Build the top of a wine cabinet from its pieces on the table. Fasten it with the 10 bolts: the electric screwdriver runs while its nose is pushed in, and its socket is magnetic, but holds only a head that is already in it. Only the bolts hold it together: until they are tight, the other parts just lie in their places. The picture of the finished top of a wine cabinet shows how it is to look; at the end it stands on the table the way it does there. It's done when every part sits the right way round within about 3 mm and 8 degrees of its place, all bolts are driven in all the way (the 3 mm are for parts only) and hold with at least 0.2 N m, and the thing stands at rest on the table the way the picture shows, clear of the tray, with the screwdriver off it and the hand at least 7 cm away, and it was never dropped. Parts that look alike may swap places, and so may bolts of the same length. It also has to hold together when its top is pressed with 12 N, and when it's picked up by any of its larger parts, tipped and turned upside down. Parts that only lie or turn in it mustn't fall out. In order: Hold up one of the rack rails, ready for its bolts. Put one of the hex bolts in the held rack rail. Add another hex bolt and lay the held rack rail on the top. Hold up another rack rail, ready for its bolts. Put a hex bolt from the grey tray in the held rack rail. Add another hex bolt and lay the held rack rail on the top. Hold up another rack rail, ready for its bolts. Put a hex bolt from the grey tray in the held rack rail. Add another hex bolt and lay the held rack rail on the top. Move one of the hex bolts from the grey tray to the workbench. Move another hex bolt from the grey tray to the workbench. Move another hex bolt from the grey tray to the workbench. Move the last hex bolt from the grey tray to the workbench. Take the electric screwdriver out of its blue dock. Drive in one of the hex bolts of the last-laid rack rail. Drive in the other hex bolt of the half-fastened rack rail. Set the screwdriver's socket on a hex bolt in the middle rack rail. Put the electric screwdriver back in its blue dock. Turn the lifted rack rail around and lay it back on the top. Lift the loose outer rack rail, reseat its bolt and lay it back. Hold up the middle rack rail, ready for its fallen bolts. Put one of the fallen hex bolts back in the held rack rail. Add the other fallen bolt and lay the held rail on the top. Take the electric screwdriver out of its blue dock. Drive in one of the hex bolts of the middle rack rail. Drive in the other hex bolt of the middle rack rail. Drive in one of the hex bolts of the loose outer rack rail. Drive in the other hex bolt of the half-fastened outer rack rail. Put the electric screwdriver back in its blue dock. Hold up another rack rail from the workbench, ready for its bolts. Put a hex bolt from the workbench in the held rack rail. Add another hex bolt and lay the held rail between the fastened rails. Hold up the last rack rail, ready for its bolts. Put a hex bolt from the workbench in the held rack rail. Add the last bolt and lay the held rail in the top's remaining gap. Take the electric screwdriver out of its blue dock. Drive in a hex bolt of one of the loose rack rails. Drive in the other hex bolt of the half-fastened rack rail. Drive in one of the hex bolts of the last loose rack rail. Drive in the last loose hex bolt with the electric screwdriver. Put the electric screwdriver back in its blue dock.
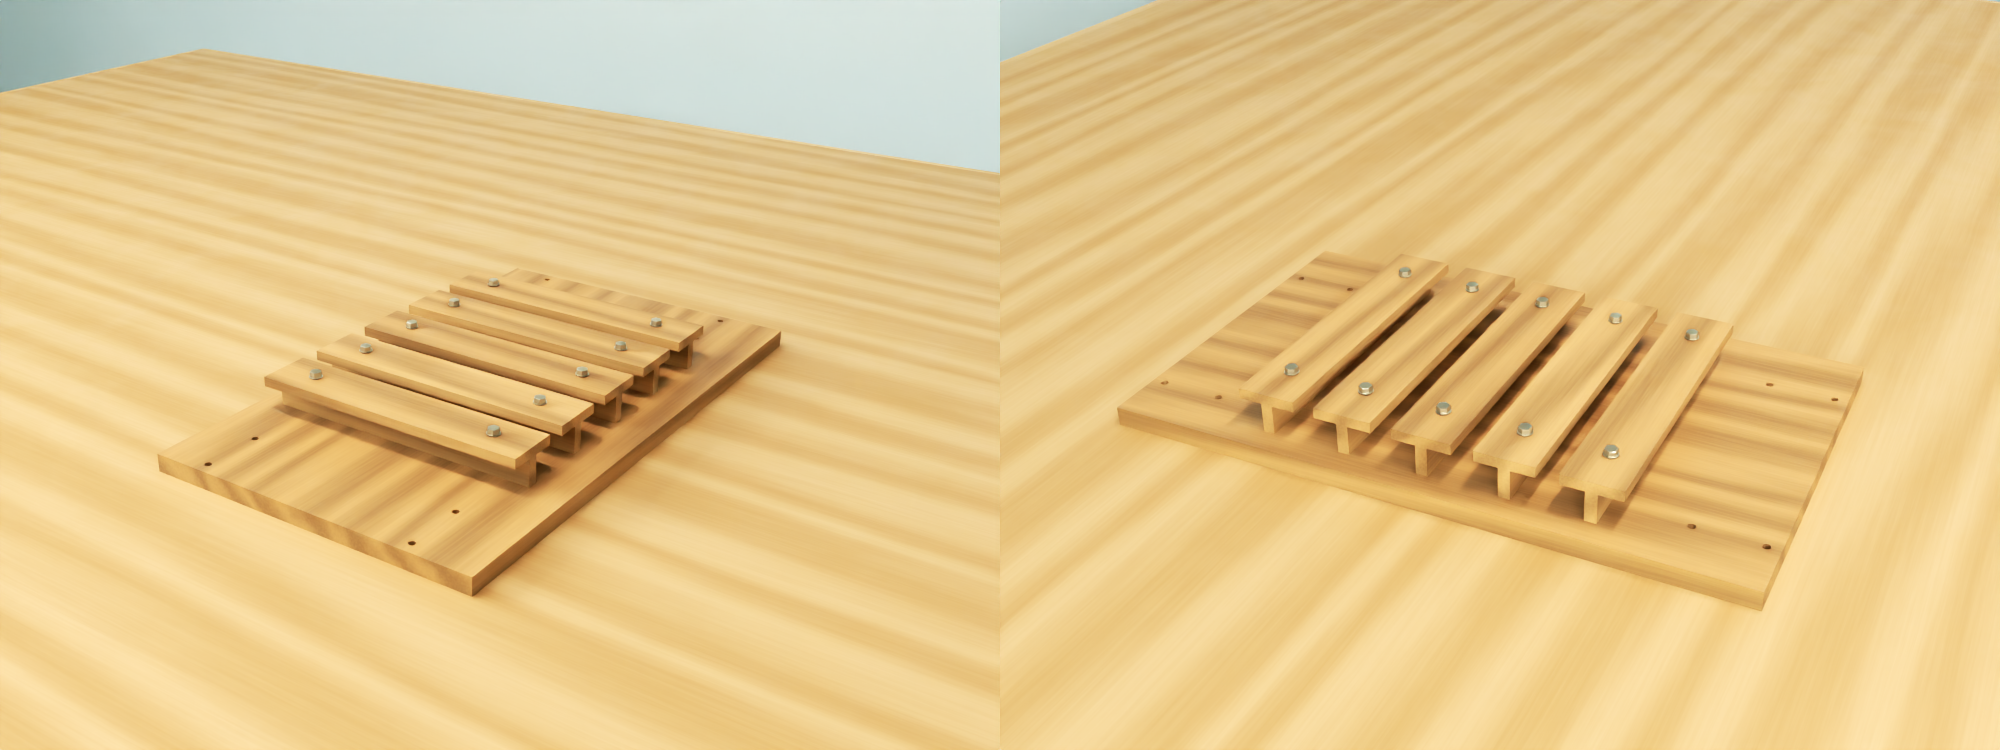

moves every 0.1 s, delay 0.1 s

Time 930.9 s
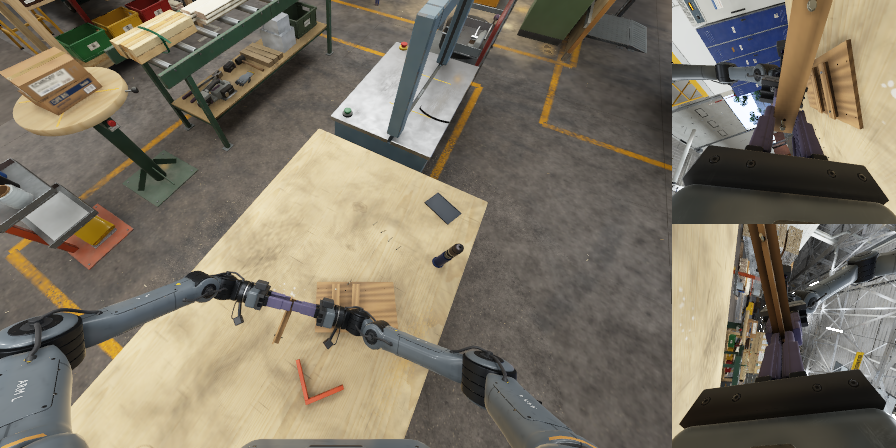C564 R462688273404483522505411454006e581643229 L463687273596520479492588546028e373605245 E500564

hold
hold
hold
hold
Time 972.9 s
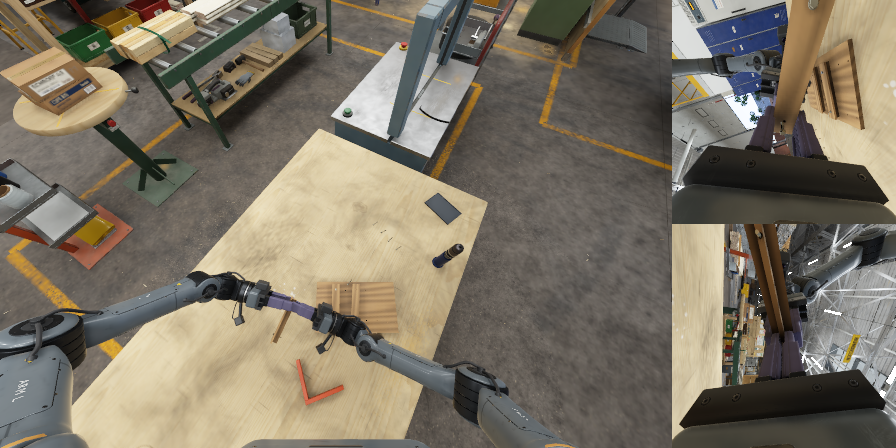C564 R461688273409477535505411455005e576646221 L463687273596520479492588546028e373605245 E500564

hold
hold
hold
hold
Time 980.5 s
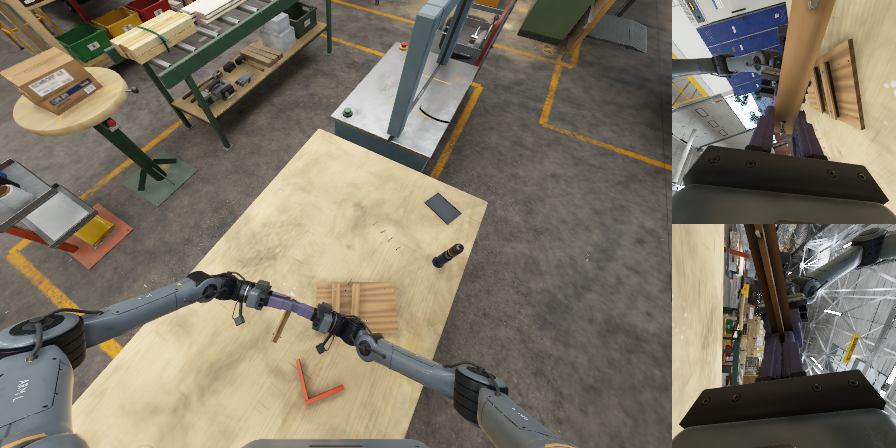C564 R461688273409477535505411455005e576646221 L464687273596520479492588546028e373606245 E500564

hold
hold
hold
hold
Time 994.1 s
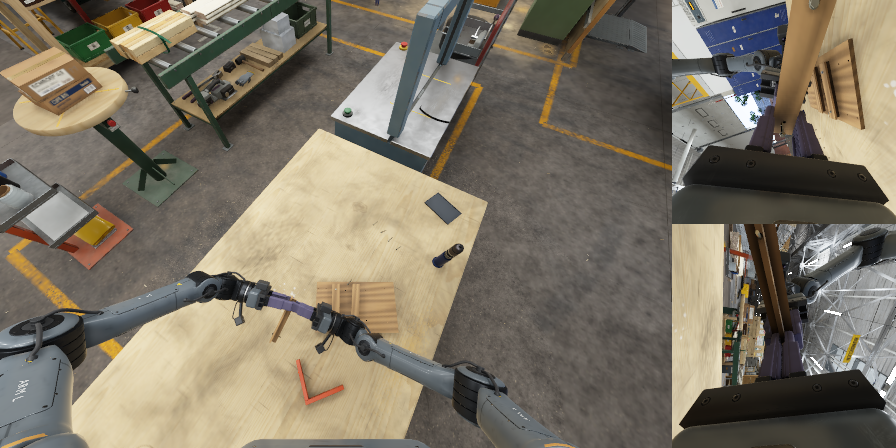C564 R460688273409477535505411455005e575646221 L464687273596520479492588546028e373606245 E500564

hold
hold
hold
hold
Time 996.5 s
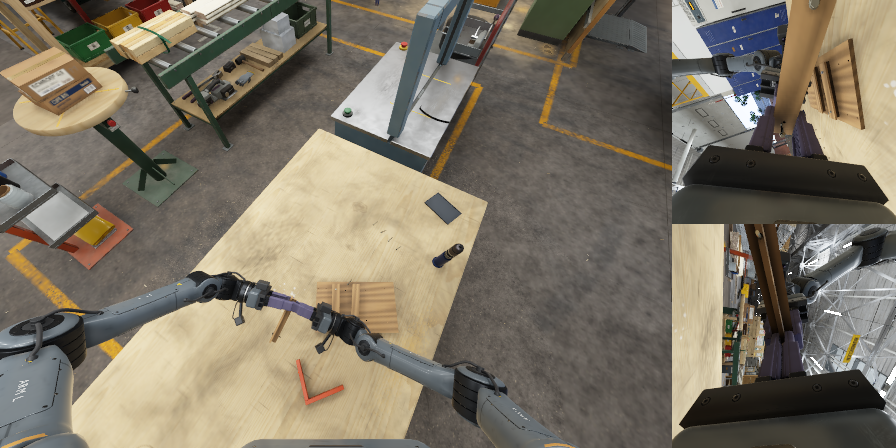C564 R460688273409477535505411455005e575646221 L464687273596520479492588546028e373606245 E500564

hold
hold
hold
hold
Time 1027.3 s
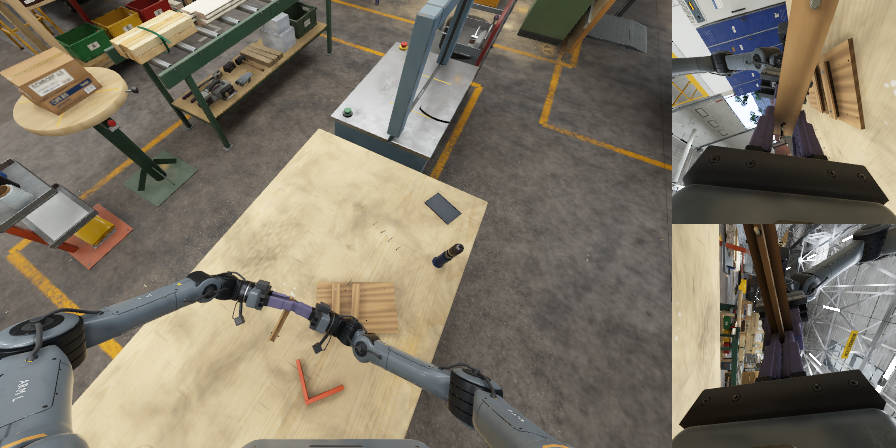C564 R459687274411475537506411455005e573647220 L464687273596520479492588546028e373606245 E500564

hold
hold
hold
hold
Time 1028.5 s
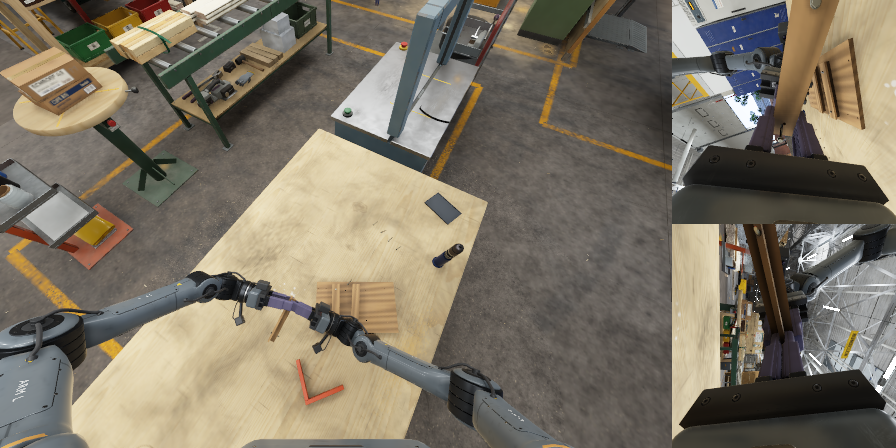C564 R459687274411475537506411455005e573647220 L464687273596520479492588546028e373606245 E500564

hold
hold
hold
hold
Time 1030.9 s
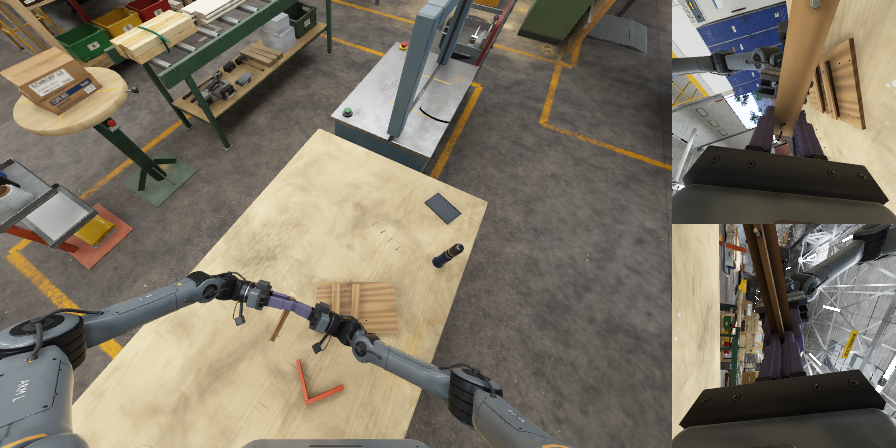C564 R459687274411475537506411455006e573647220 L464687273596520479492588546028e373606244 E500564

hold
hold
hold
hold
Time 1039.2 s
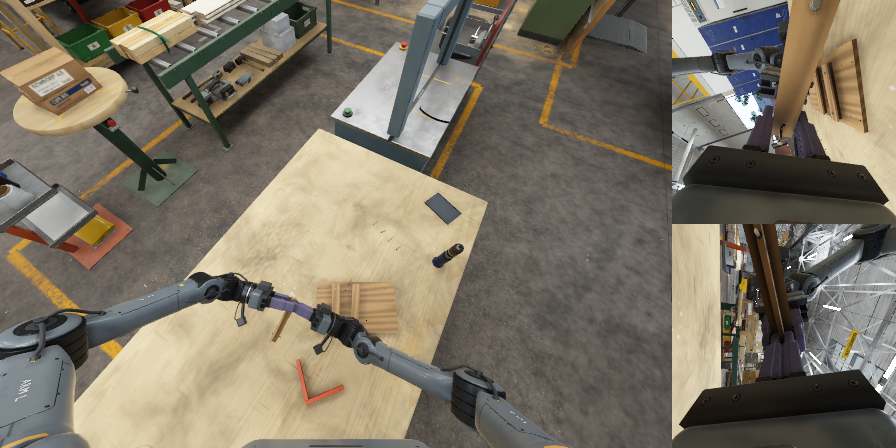C564 R460687274411475538505411455005e574647220 L465687272596519478493589545043e374606245 E500564

hold
hold
hold
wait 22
L499499501500501501500
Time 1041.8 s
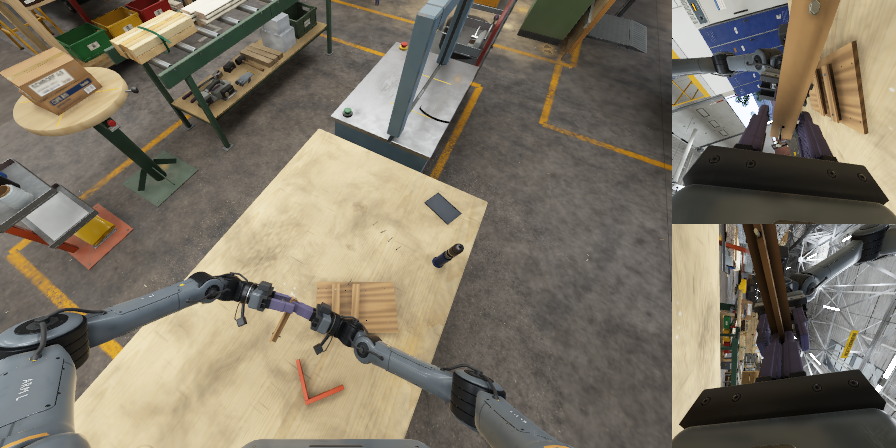C564 R460687274411475538506411455005e574647220 L465687272596519478493589545043e374606245 E500564

L498499501500502501500
L497498502500503502500
L497498502500504502500
L496498502500504502500
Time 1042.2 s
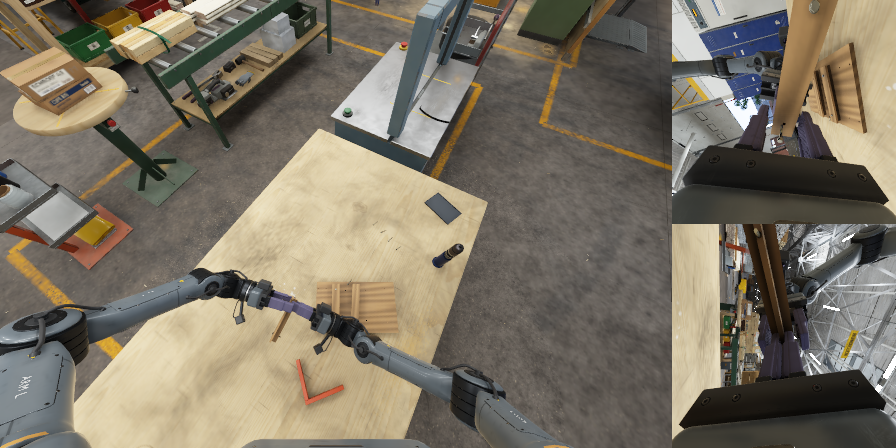C564 R460687274411475538506411455005e574647220 L464687272594521474493589546043e374604247 E500564

L496498502500504503500
L496498502499505503500
L496498502499505502500
L496498502500504502500
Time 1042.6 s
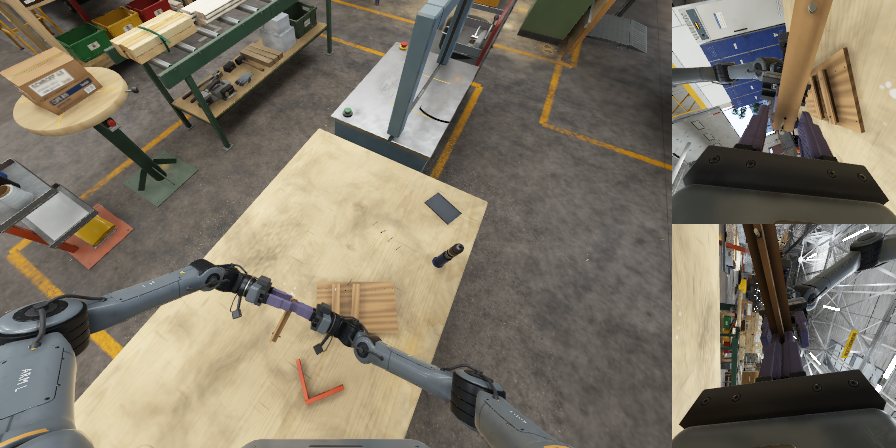C564 R460687274411475538506411455005e574647220 L462686273591525467492589545043e376602251 E500564

L496498501500504502500e502491510
L496499501500504502500
L498499502500503502500
hold
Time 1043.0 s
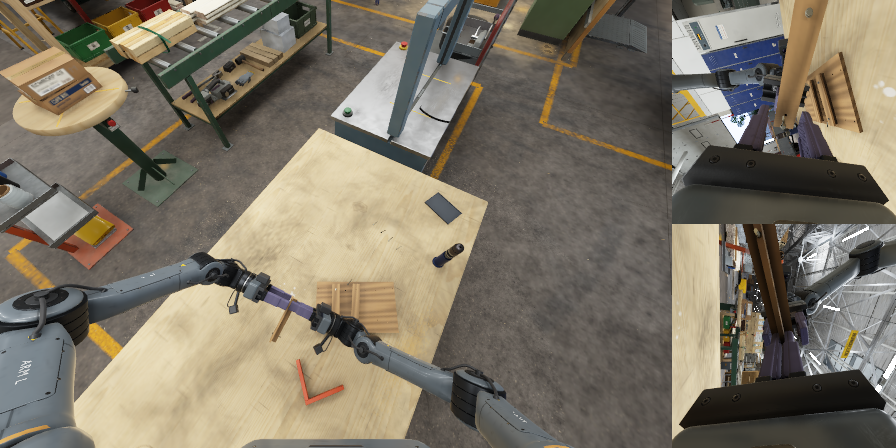C564 R460687274411475538506411455005e574647220 L461685274588528462492589546043e376599255 E500564

hold
hold
hold
L500499500500500500473
hold
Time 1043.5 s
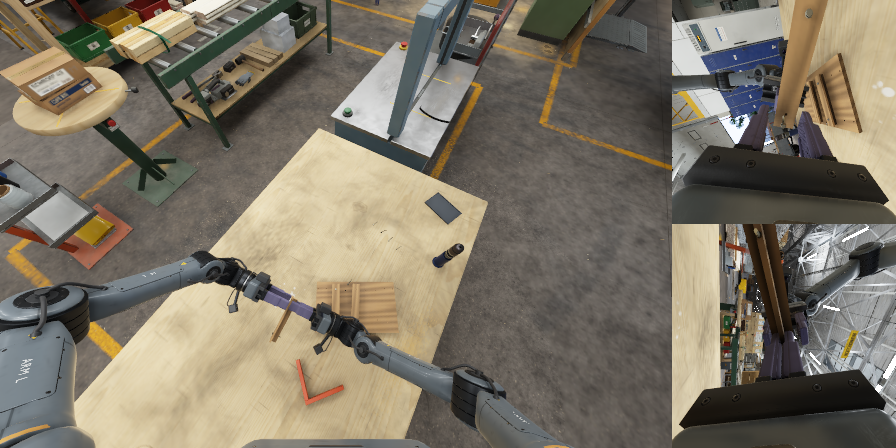C564 R460687274411475538506411455005e574647220 L461685274588528462492589546043e377599255 E500564

hold
hold
hold
hold
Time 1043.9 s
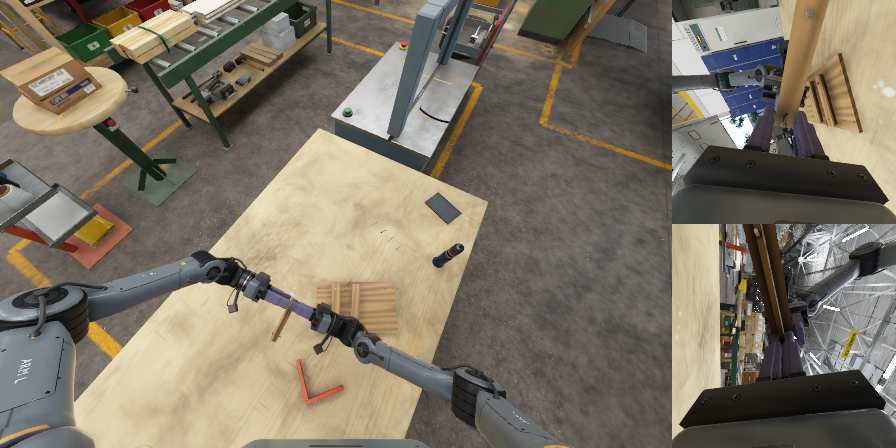C564 R460687274411475538506411455005e574647220 L461685274588528462492589546016e376598255 E500564

hold
hold
hold
hold
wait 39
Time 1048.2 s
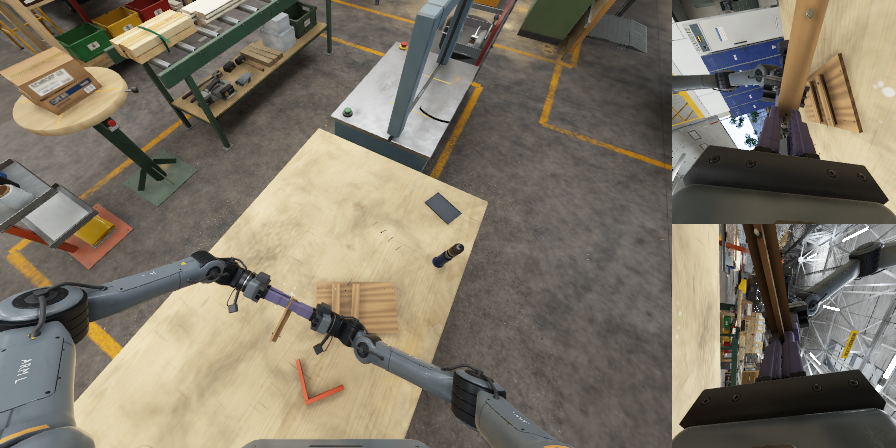C564 R460687274411475538506411455005e574647220 L461685274588528462492589546016e376598255 E500564

hold
hold
hold
hold
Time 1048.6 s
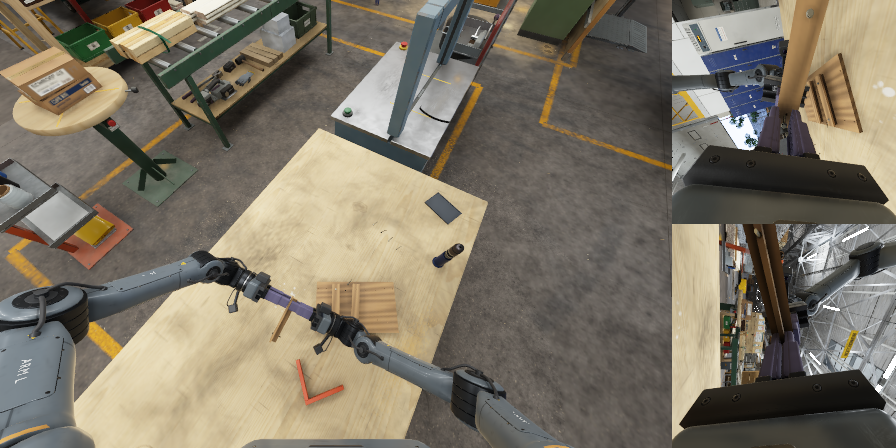C564 R460687274411475538506411455005e574647220 L461685274588528462492589546016e376598255 E500564

hold
hold
hold
hold
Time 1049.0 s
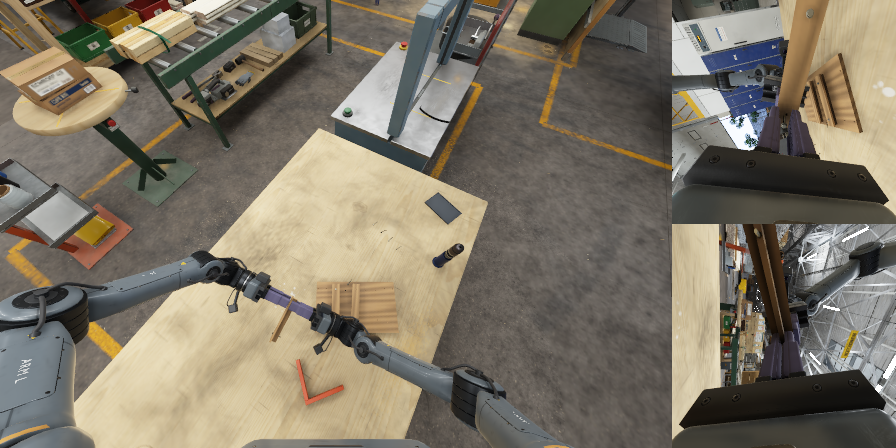C564 R460687274411475538506411455005e574647220 L461685274588528462492589546016e376598255 E500564

hold
L500500501
L501499502
L502499503
L502499502
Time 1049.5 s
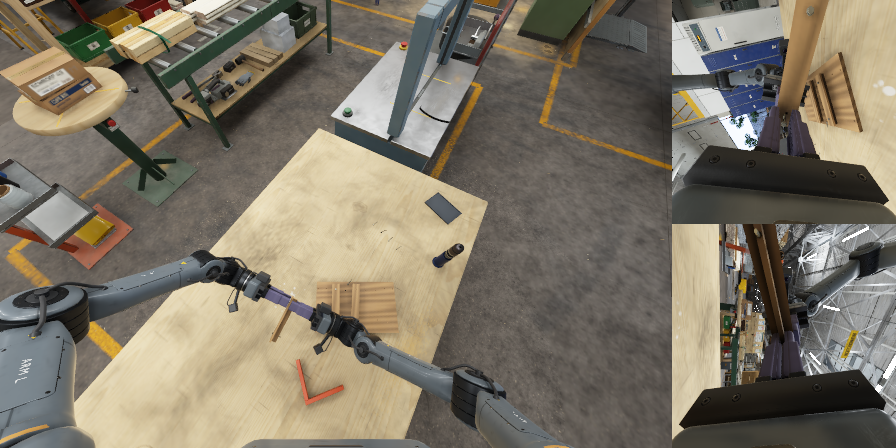C564 R460687274411475538506411455005e574647220 L461684275588528462492589546016e377599256 E500564

L501499501
hold
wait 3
L500500500500500500484
hold
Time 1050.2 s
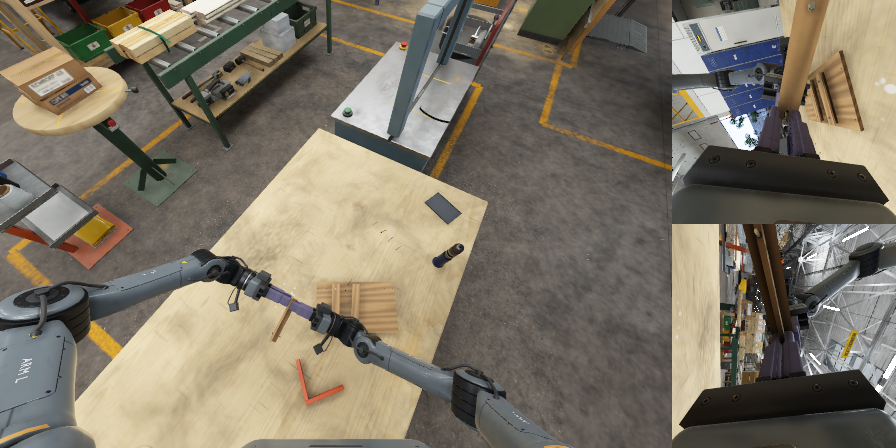C564 R460687274411475538506411455005e574647220 L462684275588528462492589546016e377598256 E500564

hold
hold
hold
hold
hold
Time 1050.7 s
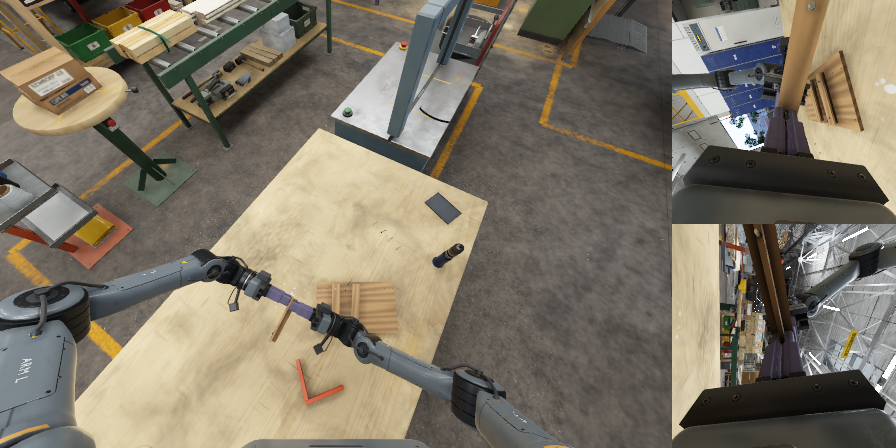C564 R460687274411475537506411455005e574647220 L462684275588528462492589546006e377598256 E500564

hold
hold
hold
hold
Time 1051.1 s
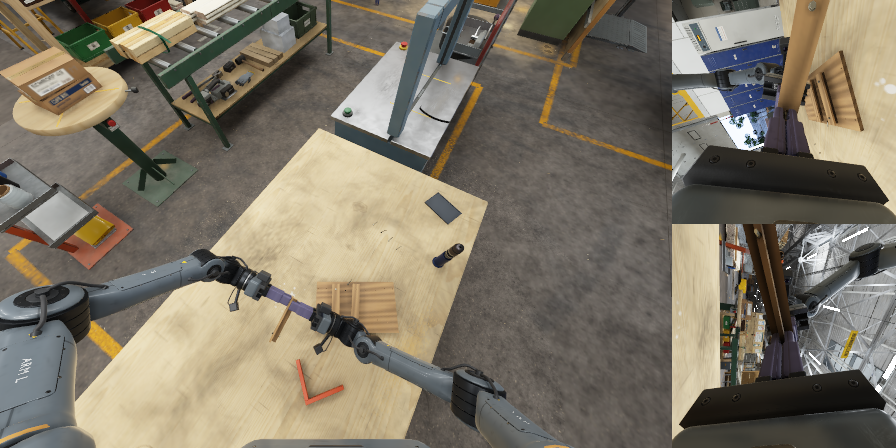C564 R460687274411475538506411455005e574647220 L462684275588528462492589546006e377599256 E500564

L499500501
L498500501
L497499501
L496499502
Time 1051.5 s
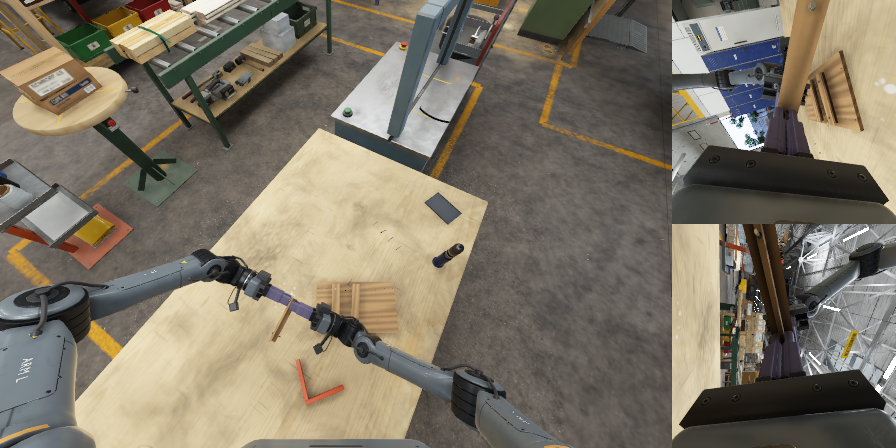C564 R460687274411475538505411455005e574647220 L461684275588528462492589546006e377598256 E500564

L495499502
L495499502
L495499502
R503502499 L495499502
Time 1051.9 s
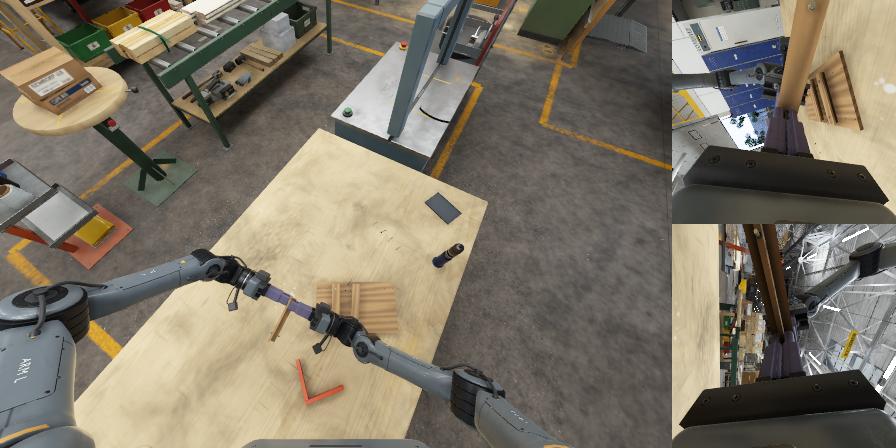C564 R459686274411475537506411455005e574647220 L461684275588527462492589546006e377598256 E500564

hold
hold
hold
hold
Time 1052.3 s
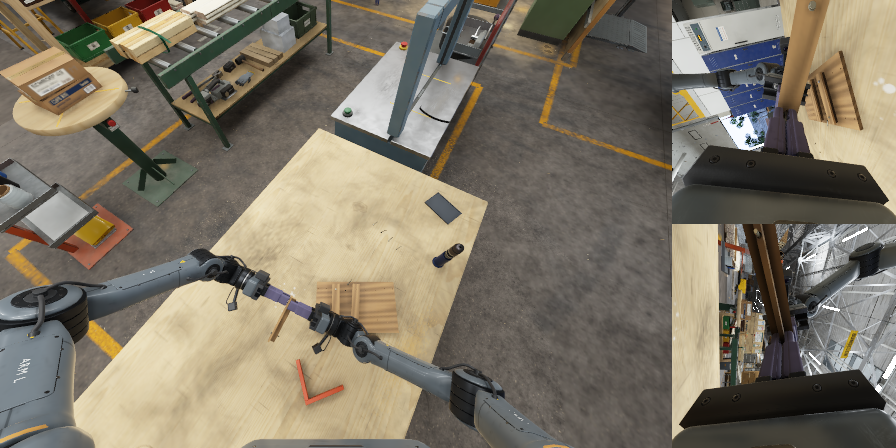C564 R459686274411475537506411455005e574647220 L461684275588527462492589546006e377598256 E500564

hold
hold
L495500503
hold
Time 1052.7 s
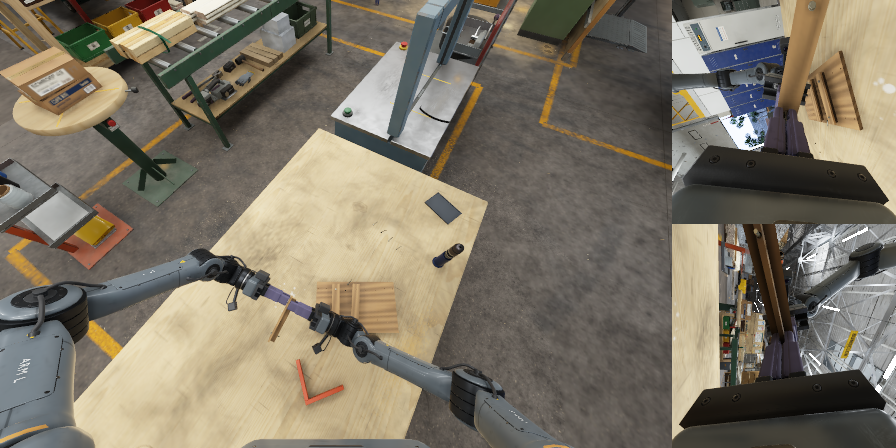C564 R459686274411475537506411455005e574647220 L460684275588527462492589546006e377598256 E500564

hold
hold
hold
hold
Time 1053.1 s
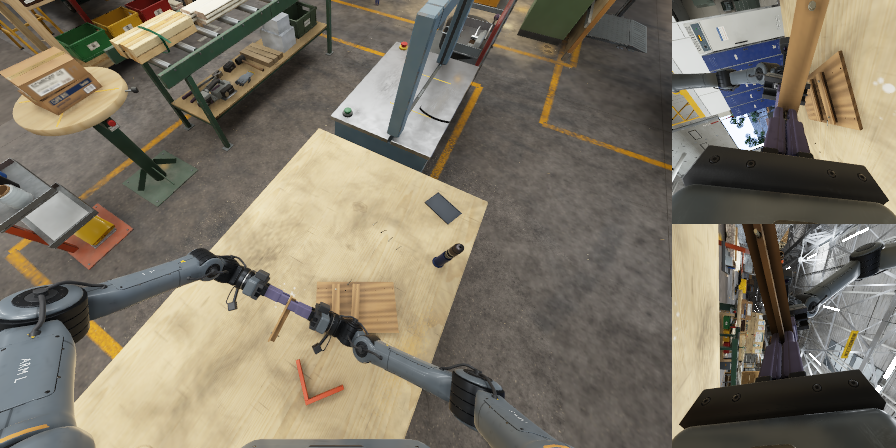C564 R459686274411475537506411455005e574647220 L460684275588527462492589546006e377598256 E500564

hold
hold
hold
L495499502
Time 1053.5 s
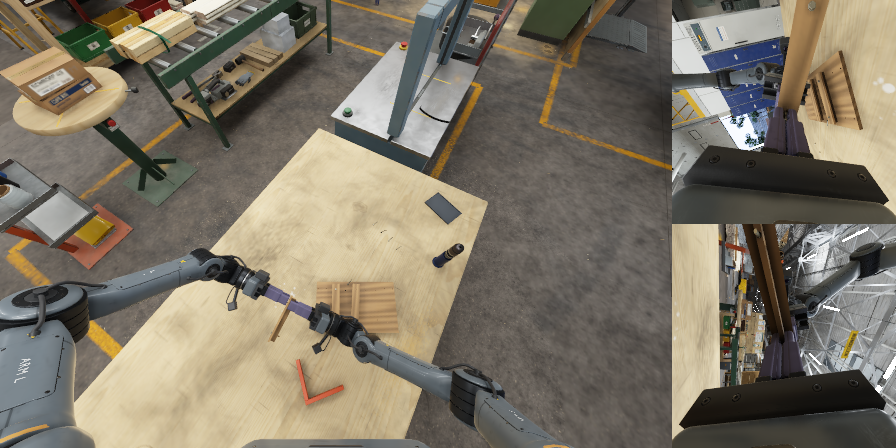C564 R459686274411475537506411455005e574647220 L460684275588527462492589546006e377598256 E500564

hold
hold
hold
hold
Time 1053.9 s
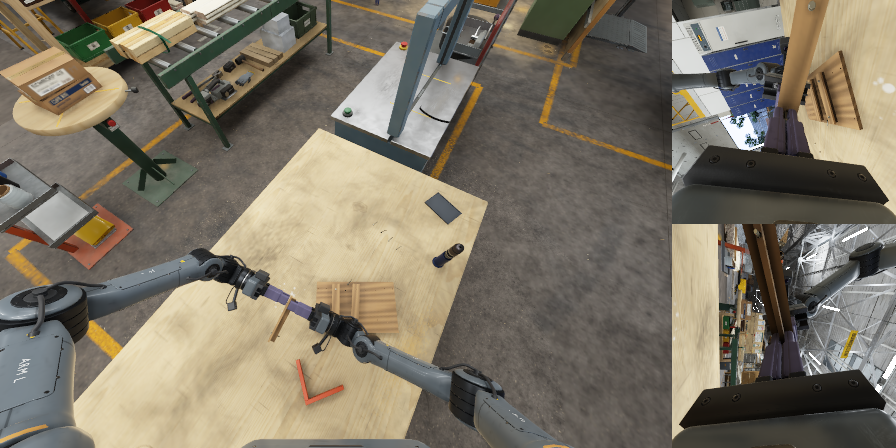C564 R459686274411475537506411455005e574647220 L460684275588527462492589546006e377598256 E500564

hold
hold
hold
hold
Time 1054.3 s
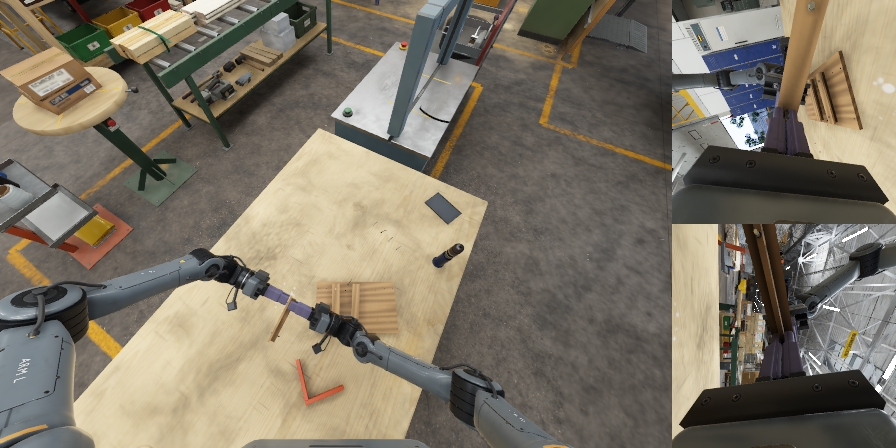C564 R459686274411475537506411455005e574647220 L460684275588527462492589546006e377598256 E500564

hold
hold
hold
hold
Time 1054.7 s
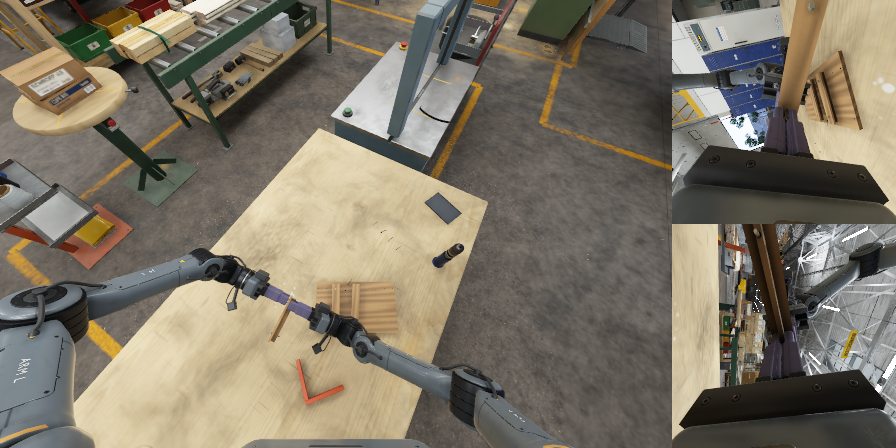C564 R459686274411475537506411455005e574647220 L460684275588527462492589546006e377598256 E500564

hold
hold
hold
hold
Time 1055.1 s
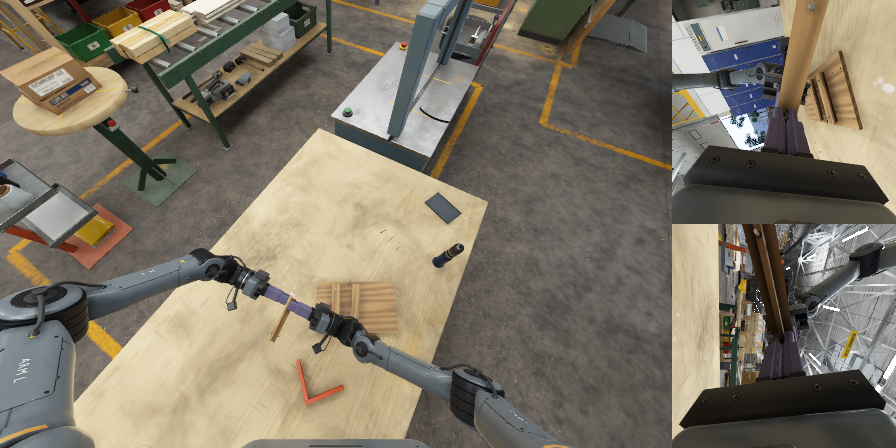C564 R459686274411475537506411455005e574647220 L460684275588527462492589546006e376598256 E500564

hold
hold
hold
hold
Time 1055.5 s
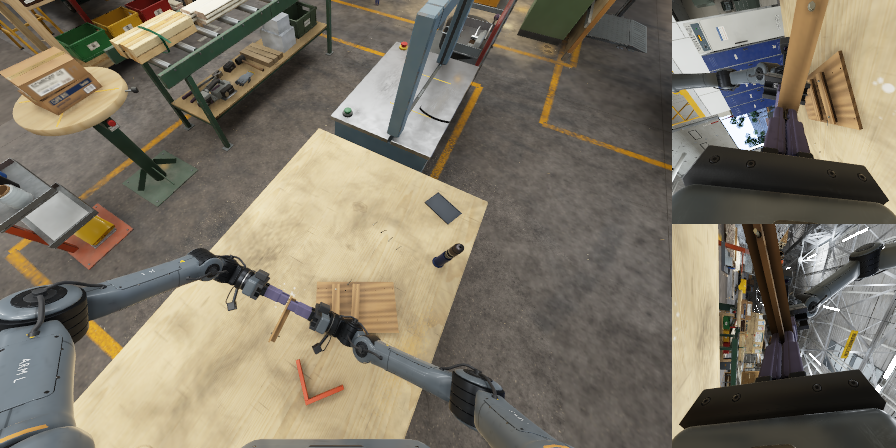C564 R459686274411475537506411455005e574647220 L460684275588527462492589546006e376598256 E500564

hold
hold
L495499502
hold
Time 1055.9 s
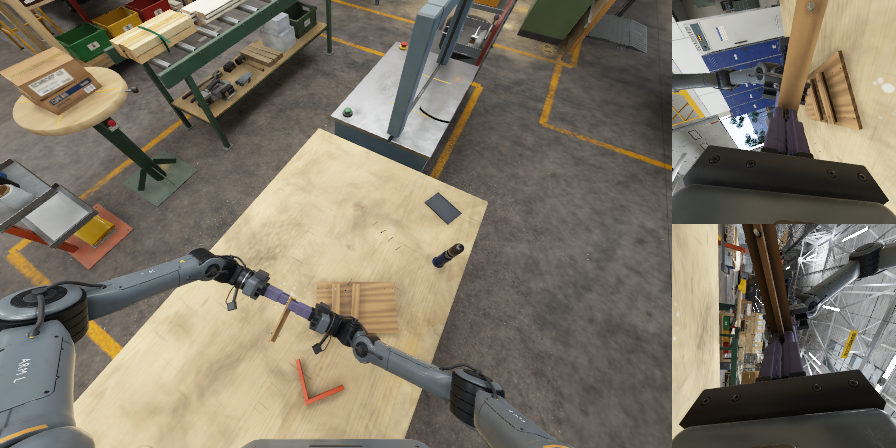C564 R459686274411475537506411455005e574647220 L460684275588527462492589546006e376598256 E500564

hold
hold
hold
hold
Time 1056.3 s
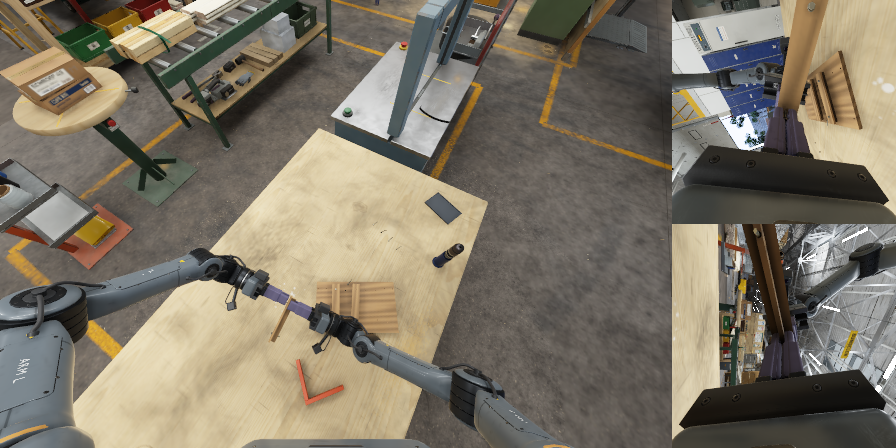C564 R459686274411475537506411455005e574647220 L460684276588527462492589546006e376598256 E500564

hold
hold
hold
hold
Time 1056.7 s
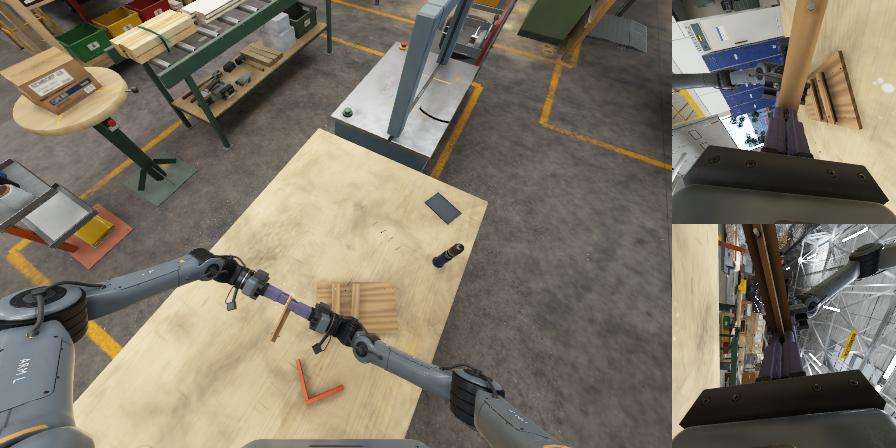C564 R459686274411475537506411455005e574647220 L460684276588527462492589546006e376598256 E500564

hold
hold
hold
hold
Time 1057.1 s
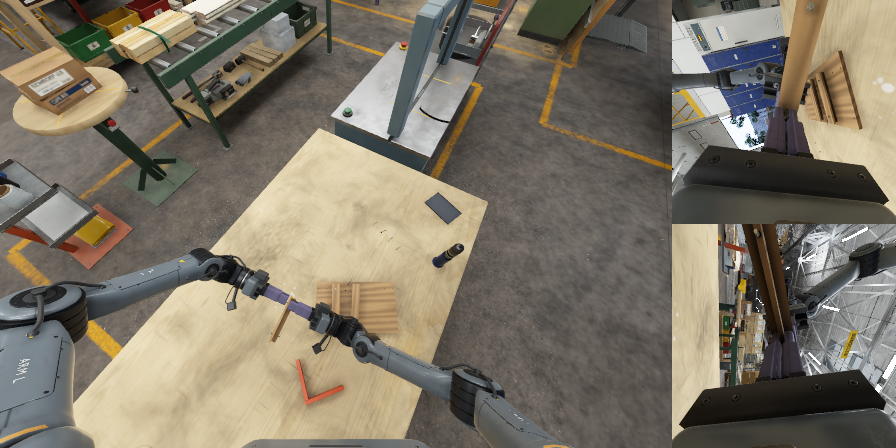C564 R459686274411475537506411455005e574647220 L460684276588527462492589546006e376598256 E500564

hold
hold
hold
hold
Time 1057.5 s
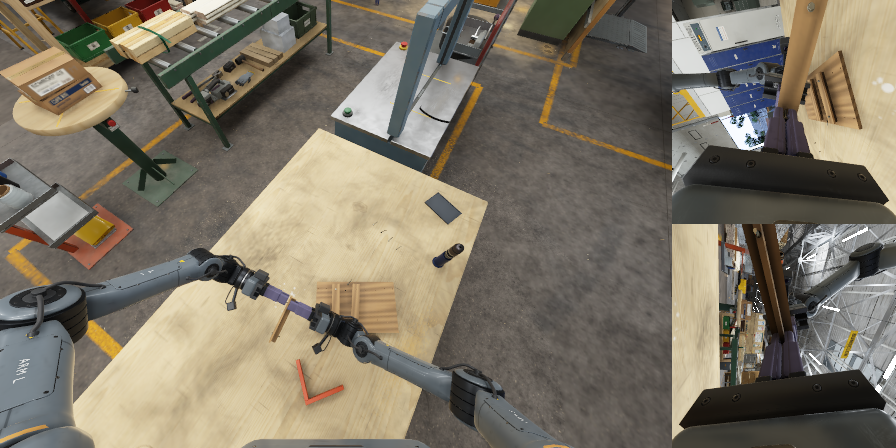C564 R459686274411475537506411455005e574647220 L460684276588527462492589546006e376598256 E500564

hold
hold
hold
L496499502
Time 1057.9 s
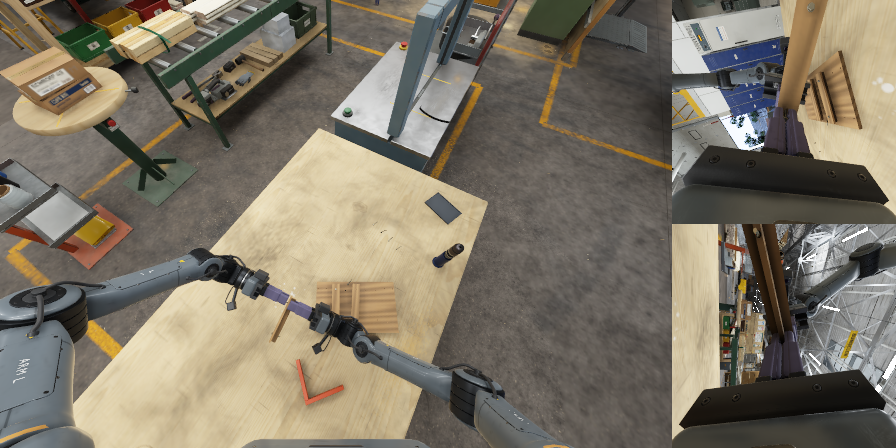C564 R459686274411475537506411455005e574647220 L460684276588527462492589546006e376598256 E500564

hold
L495499503
hold
hold
